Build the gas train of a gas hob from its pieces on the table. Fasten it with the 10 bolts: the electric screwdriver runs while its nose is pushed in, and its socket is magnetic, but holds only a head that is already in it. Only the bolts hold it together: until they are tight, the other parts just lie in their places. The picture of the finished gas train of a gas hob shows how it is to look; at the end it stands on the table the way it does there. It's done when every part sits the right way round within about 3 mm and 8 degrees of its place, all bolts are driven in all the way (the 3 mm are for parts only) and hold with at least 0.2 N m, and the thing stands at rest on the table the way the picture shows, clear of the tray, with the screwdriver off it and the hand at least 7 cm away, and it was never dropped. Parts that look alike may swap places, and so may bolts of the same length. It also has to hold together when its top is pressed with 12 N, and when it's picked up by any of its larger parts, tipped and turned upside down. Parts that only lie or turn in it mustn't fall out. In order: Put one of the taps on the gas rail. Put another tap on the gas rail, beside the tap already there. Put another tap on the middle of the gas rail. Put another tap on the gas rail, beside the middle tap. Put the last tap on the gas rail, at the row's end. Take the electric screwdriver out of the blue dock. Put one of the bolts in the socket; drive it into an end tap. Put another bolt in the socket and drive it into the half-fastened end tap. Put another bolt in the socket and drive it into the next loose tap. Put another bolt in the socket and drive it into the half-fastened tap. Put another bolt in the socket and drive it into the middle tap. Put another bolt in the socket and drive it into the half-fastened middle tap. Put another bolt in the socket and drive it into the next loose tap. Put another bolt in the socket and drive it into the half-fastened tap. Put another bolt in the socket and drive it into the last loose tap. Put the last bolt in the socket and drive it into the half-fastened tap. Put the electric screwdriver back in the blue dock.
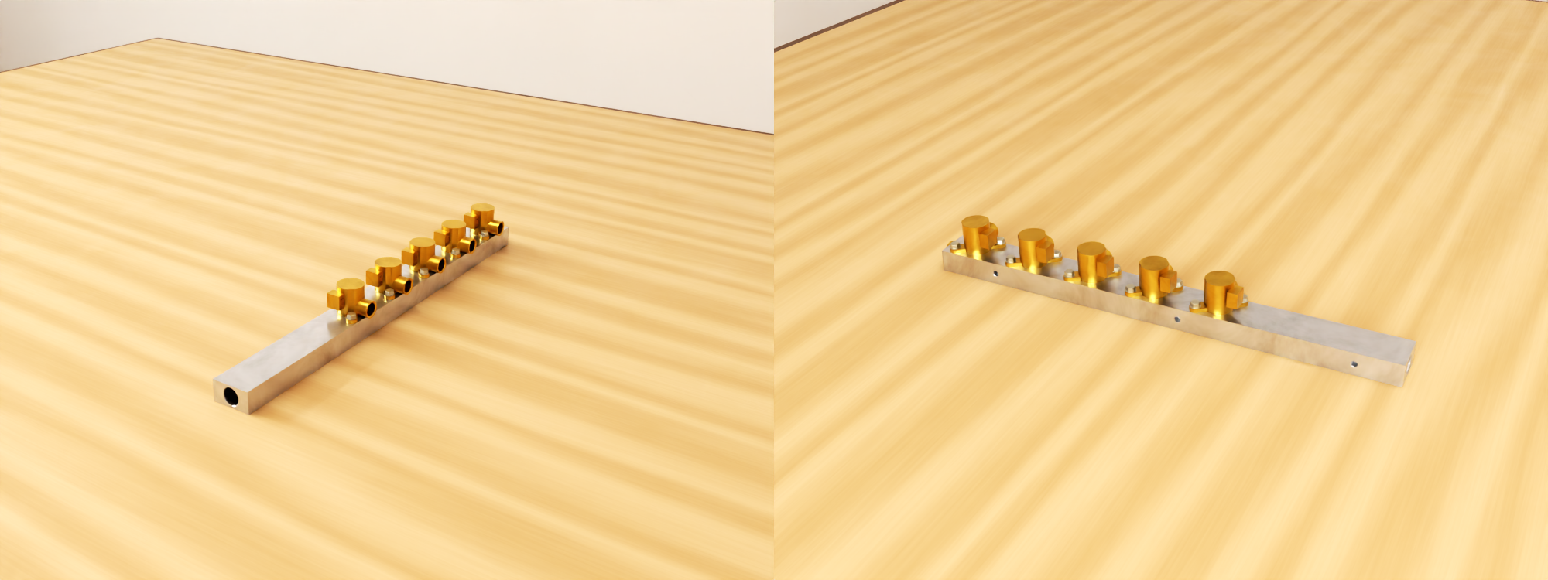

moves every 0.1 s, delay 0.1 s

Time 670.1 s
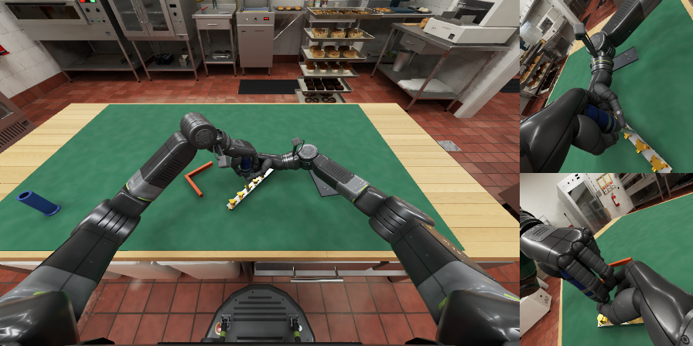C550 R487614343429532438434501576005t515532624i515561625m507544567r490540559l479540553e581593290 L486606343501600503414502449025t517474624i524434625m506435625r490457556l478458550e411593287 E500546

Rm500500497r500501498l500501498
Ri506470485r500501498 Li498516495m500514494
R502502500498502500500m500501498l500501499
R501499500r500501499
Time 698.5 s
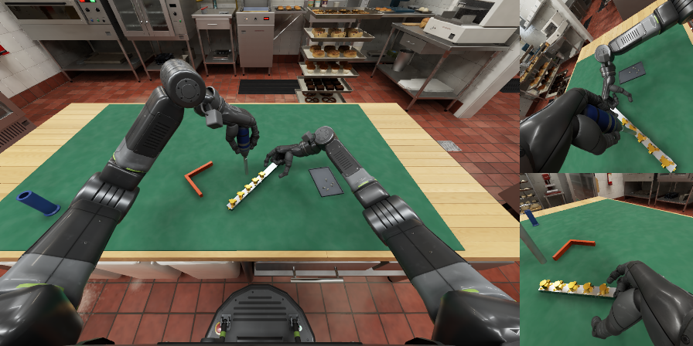C550 R513625359455576453431503572041t515509619i515587622m506543574r490540566l479539560e578592291 L486579343501600503414503450025t520474624i524433625m507436624r490457556l478458550e414579296 E500546

R543502500517479495500t501512494i501490491
R543502499517478495500t501510498i501490497
R543502499517478495500t501511499i501490499 Lt502466486
R543503499517478495500i502488500
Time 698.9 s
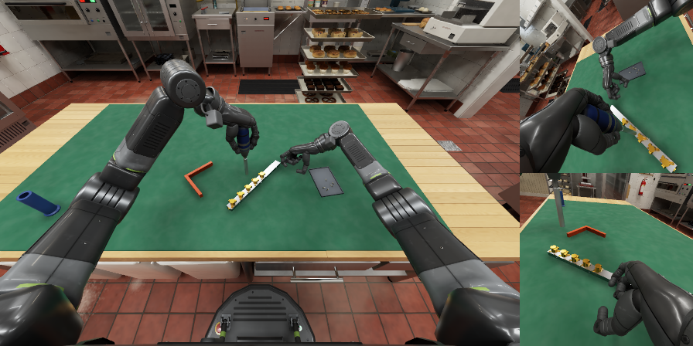C550 R534627360474589463411493545019t517524607i517571608m506543574r490540566l479539560e583586293 L486579343501600503414503450025t520474624i524433625m507436624r490457556l478458550e413579296 E500546

R544502499517478495500i501490500
R543502498517478495500t500502500i500495500
R543503498517478495500t500505500i500497500
R541506498516479495500t500498499i501496498l500500499
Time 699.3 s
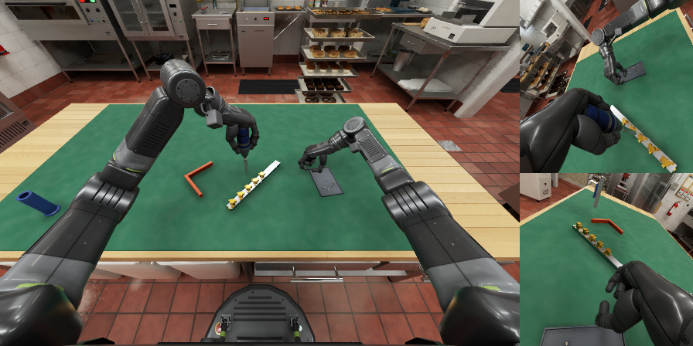C550 R552629361489597480401491514007t517530606i518561608m506543574r490540566l479539560e587582294 L486579343501600503414503450025t521474624i524433625m507436624r490457556l478458550e413579296 E500546

R536508498514482496500t501505497i502489495m500500498r500500498l500500498
R529511498511485497500t501511493i503485491m500500497r500500497l501500497
R521512498508489497500t502515493i503486492m500500497 Lt501466487
R512511498505493498500t499496503i498508504m500500502r500500502l500500502
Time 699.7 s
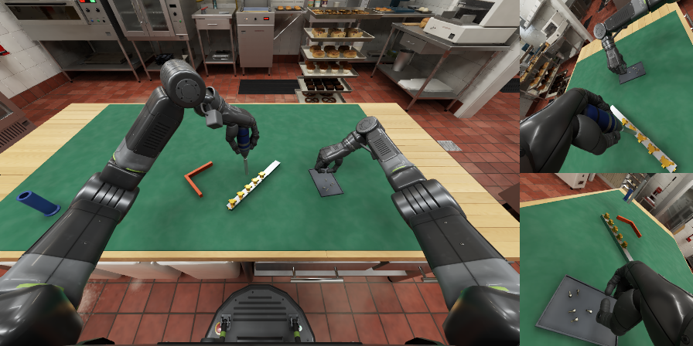C550 R566633361496600496401496489000t518538602i520550603m506543571r490540564l479539557e589580294 L486579343501600503414503450025t521474624i524433625m507436624r490457556l478458550e413579296 E500546

R505509498503497499500t499497503i498509505m500500502r500500502l500500502
R501507499m500500502r500500502
Rt500499502m500500501r500500501l500500501
R499500499
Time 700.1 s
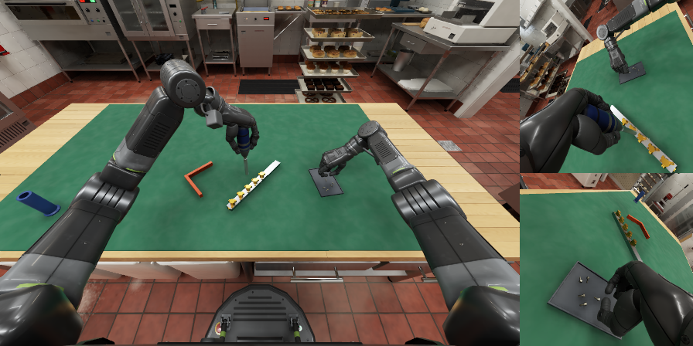C550 R569637361497600500401497485001t517535605i518558607m506543573r490540565l479539559e589581293 L486579343501600503414503449025t521474624i524433625m507436624r490457556l478458550e413579296 E500546

Rt500500501
hold
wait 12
Li497517495
hold
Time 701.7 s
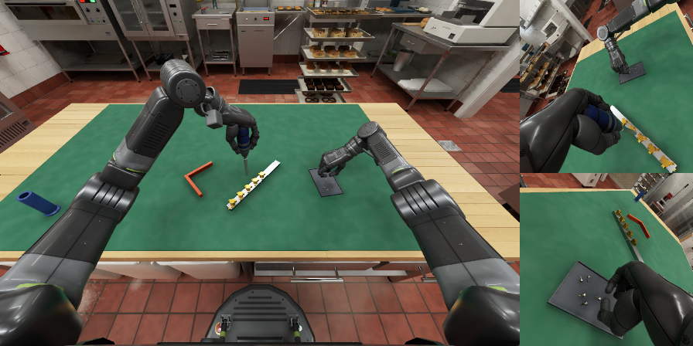C550 R569637361497600500401497485001t517535607i518559608m506543574r490540566l479539560e589581293 L486579343501600503414503450025t521474624i524433625m507436624r490457556l478458550e413579296 E500546

Lt500466487
hold
Li498518494
hold
hold
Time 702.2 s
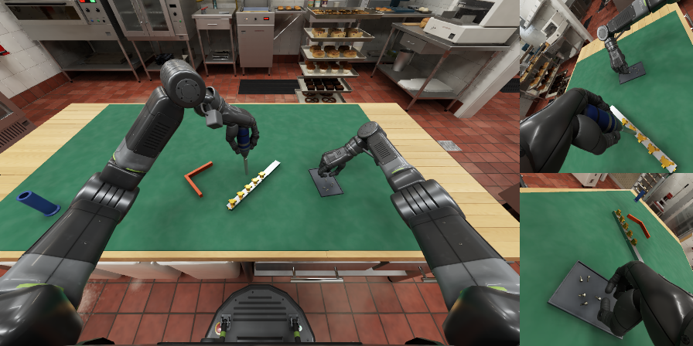C550 R569637361497600500401497485001t517535607i518559608m506543574r490540566l479539560e589581293 L486579343501600503414503450025t521474624i524433625m507436624r490457556l478458550e413579296 E500546

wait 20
R499500498
R499502498
R499504497
R499504497
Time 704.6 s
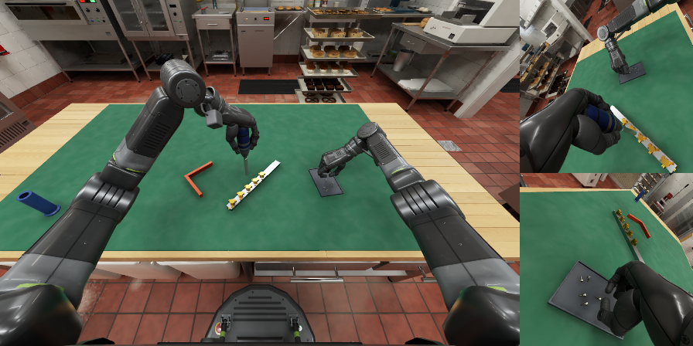C550 R569638361497600500401497485001t517535607i518559608m506543574r490540566l479539560e589581293 L486579343501600503414503450025t520474624i524433625m507436624r490457556l478458550e413579296 E500546

R499505497
R499504498
R499504497
R499504498
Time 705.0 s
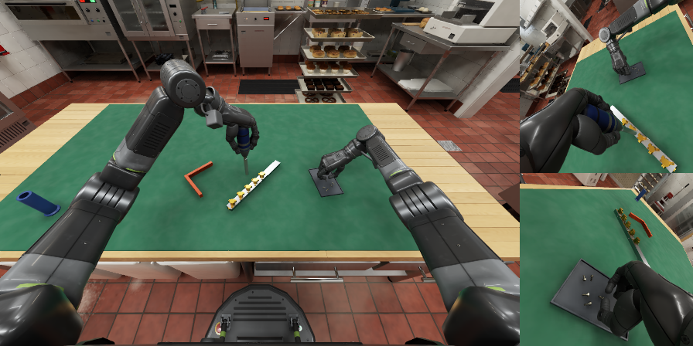C550 R568641360497600500401497485001t517535607i518559608m506543574r490540566l479539560e588582293 L486579343501600503414503450025t520474624i524433625m507436624r490457556l478458550e413579296 E500546

R499504498
R499504499
R499504499
R499504499
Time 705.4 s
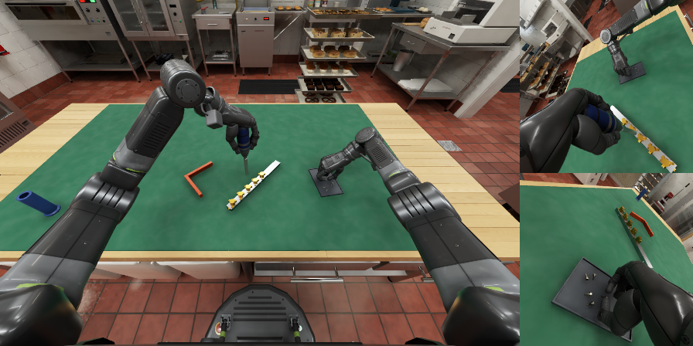C550 R568643360497600500401497485001t517535607i518559608m506543574r490540566l479539560e588583293 L486579343501600503414503450025t520474624i524433625m507436624r490457556l478458550e413579296 E500546

R499504498
R499498499
hold
hold
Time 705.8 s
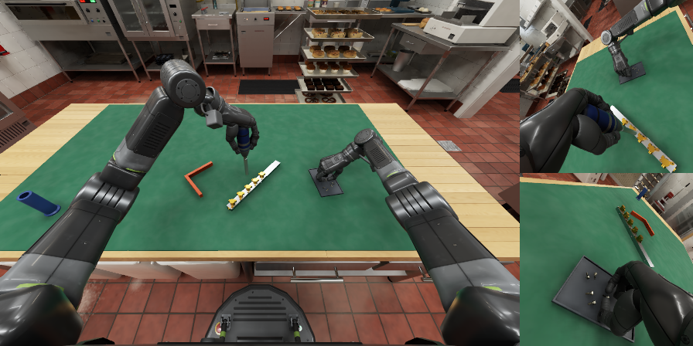C550 R568644360498600500401497485001t517535606i518559608m506543574r490540566l479539560e587583294 L486579343501600503414503450025t520474624i524433625m507436624r490457556l478458550e413579296 E500546

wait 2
R500499498
hold
R500500498
R500502498
hold
